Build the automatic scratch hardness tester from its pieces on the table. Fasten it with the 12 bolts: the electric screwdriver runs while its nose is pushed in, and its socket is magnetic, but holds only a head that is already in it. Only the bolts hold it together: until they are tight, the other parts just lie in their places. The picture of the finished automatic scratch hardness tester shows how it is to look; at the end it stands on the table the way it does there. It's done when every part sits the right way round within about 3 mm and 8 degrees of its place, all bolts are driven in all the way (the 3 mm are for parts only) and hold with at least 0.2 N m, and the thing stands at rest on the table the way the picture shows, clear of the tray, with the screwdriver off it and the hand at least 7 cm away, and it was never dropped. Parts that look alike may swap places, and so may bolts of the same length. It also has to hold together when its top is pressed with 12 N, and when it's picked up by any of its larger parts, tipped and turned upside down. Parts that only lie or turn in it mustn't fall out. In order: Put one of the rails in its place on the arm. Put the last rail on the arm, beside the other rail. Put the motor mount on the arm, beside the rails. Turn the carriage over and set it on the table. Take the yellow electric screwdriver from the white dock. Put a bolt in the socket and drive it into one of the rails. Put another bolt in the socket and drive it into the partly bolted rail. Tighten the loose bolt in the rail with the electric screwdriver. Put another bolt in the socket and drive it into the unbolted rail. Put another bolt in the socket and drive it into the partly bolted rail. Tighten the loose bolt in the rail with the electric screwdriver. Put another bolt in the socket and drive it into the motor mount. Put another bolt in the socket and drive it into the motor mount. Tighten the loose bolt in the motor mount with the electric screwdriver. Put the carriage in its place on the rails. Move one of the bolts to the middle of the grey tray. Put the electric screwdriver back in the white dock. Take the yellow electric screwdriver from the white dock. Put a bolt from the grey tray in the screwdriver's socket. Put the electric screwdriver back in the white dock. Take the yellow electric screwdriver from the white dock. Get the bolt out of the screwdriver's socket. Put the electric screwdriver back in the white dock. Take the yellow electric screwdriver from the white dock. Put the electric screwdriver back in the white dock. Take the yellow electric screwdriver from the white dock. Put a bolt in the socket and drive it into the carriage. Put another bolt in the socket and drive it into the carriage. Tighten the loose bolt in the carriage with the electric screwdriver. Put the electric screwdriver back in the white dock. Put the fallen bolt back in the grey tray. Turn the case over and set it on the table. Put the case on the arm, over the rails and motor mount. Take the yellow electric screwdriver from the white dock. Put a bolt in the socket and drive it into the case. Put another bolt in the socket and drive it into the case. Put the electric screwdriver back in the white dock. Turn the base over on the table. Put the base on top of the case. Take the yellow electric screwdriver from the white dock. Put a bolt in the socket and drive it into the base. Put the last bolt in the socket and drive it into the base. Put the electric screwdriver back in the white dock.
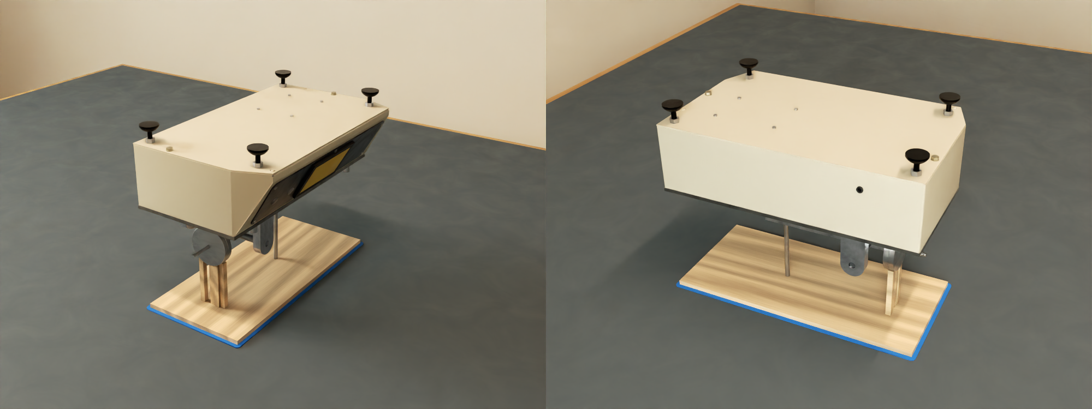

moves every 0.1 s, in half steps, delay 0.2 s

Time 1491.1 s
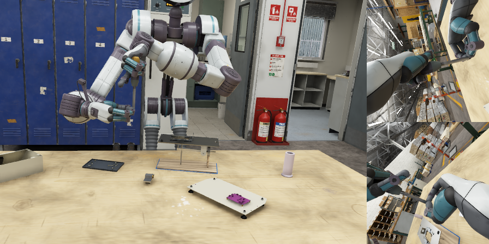C514 R454562552594501535534514407000t524550633i528566636m509555586e382581670 L466527541562543434571505570000t585382598i531459587m507456569e550538638

R502498500
R502502500m500500498
R502510500m500500498
R502520498m500500497
